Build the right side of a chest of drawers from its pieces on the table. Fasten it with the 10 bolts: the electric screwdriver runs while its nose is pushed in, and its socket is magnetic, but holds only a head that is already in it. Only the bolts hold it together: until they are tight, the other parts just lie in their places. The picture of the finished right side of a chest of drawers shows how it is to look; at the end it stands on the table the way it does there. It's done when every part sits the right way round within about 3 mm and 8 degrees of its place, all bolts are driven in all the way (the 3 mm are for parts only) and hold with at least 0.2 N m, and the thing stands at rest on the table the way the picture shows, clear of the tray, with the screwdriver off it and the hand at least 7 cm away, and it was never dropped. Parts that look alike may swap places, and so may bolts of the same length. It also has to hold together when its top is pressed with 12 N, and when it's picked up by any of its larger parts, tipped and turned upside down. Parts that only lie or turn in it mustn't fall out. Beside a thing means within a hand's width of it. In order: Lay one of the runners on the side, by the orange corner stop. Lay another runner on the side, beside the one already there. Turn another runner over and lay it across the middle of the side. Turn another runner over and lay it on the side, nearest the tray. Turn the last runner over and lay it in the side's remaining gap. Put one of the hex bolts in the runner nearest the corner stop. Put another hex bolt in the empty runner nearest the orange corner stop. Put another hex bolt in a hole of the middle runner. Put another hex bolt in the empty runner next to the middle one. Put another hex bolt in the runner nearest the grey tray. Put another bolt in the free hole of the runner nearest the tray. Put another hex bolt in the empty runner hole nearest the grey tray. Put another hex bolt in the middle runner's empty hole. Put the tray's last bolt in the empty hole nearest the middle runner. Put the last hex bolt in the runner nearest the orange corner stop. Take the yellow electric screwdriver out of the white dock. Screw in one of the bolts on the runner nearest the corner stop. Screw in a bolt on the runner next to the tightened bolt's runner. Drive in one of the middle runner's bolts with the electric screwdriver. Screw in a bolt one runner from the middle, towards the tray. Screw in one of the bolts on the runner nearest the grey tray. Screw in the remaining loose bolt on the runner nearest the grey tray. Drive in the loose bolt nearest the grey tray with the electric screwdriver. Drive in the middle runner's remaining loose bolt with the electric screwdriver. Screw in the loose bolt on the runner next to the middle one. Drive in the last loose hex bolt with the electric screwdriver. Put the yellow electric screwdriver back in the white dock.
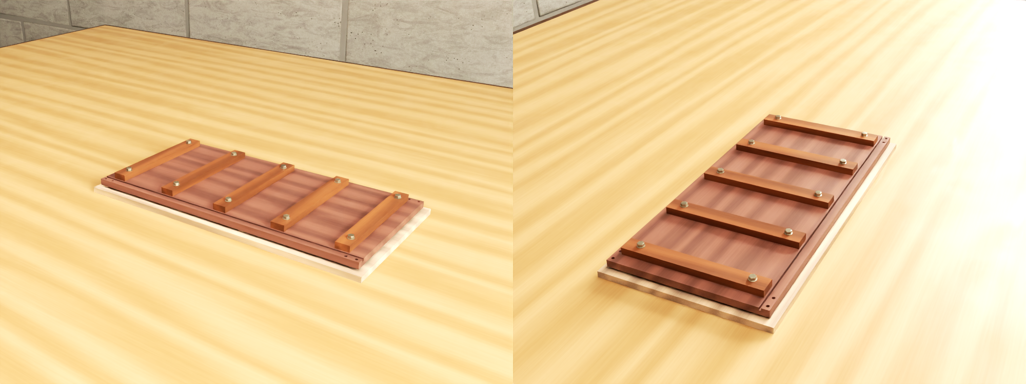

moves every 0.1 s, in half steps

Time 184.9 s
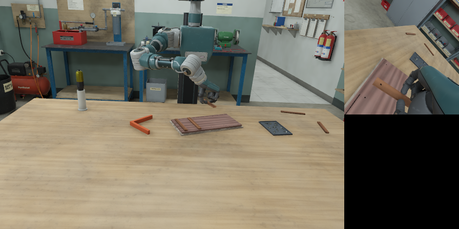C522 R546602538503600500594497533003t518535606i518560608m507545563r490543556l478542551e463560581

R500554502
R500568502
R500574500e510528505
R502568500
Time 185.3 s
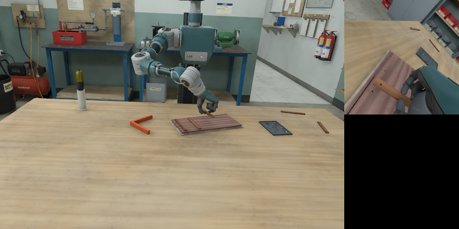C522 R545617538503600501594497533003t518535606i518560608m507545563r490543556l478542551e464566583

R502552502
R502536504
R502514502
hold
